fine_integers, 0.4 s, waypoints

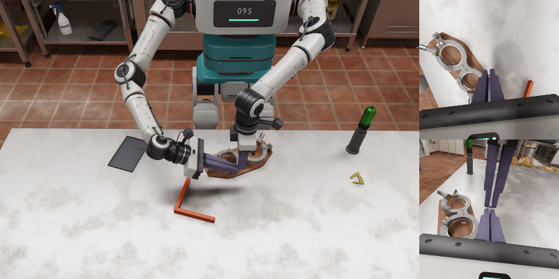R 557 -41 79, 2 91 -40, 100 -2 0, 2. L 558 -19 104, 0 0 -100, 100 -2 0, 6. Base. Camera 1245 -138 984, -67 2 -74, 2 100 0
55723,-4102,7871,-15298,-14935,-9931,179,55770,-1905,10400,22381,21997,-16,560,0,0,0

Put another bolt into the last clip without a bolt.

55712,-4391,7872,-15338,-14884,-9932,1250,55773,-1913,10385,22447,21945,-34,626,-5,0,-2
